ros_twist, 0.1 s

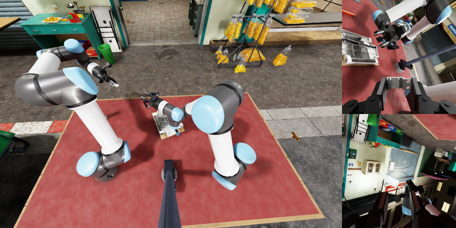R 466 135 262, 67 74 -10, -74 64 -22, 32. L 528 338 336, -59 -76 -27, -59 18 79, 35. Camera -89 -5 852, 56 -4 -83, -6 -100 0

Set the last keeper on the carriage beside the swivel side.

right_twist: {linear: {x: 0.000, y: 0.000, z: 0.000}, angular: {x: 0.00, y: 0.00, z: 0.00}}
right_gripper: {position: 0.032}
left_twist: {linear: {x: 0.016, y: -0.163, z: -0.102}, angular: {x: -0.07, y: 0.67, z: 0.01}}
left_gripper: {position: 0.025}
